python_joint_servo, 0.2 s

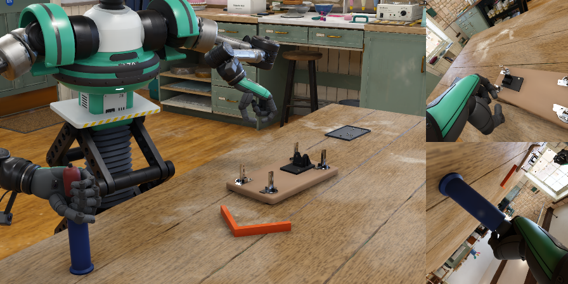R joints 30 69 -33 83 -24 32 -6, 627 -392 143, 99 0 -14, -2 98 -19, 0, tips 34 60 105, 20 37 73, 5 39 74, -10 35 72, -23 34 69. L joints 57 63 -58 139 39 -115 117, 400 247 143, 7 -4 -100, -55 -83 -1, 4, tips 18 -33 106, 18 -61 108, 7 -43 74, -10 -40 66, -21 -39 59. Torso joints 227. Base. Camera 1527 -821 594, -74 60 -31, 63 78 -1
right.servo_j([0.521, 1.210, -0.577, 1.449, -0.421, 0.553, -0.097])
right.gripper.move(0.000)
right.move_thumb(0.034, 0.060, 0.105)
right.move_index(0.020, 0.037, 0.073)
right.move_middle(0.005, 0.039, 0.074)
right.move_ring(-0.010, 0.035, 0.072)
right.move_little(-0.023, 0.034, 0.069)
left.servo_j([0.991, 1.107, -1.014, 2.432, 0.672, -2.012, 2.035])
left.gripper.move(0.004)
left.move_thumb(0.018, -0.033, 0.106)
left.move_index(0.018, -0.061, 0.108)
left.move_middle(0.007, -0.043, 0.074)
left.move_ring(-0.010, -0.040, 0.066)
left.move_little(-0.021, -0.039, 0.059)
torso.move(0.227)
base.move(0.000, 0.000, 0.000)

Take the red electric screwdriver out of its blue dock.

right.servo_j([0.514, 1.219, -0.573, 1.458, -0.415, 0.552, -0.094])
right.move_thumb(0.034, 0.065, 0.102)
right.move_index(0.020, 0.043, 0.062)
right.move_middle(0.005, 0.040, 0.063)
right.move_ring(-0.009, 0.038, 0.057)
right.move_little(-0.021, 0.039, 0.053)
left.servo_j([0.991, 1.107, -1.014, 2.435, 0.672, -2.013, 2.036])
left.move_index(0.018, -0.062, 0.108)
left.move_middle(0.006, -0.043, 0.074)
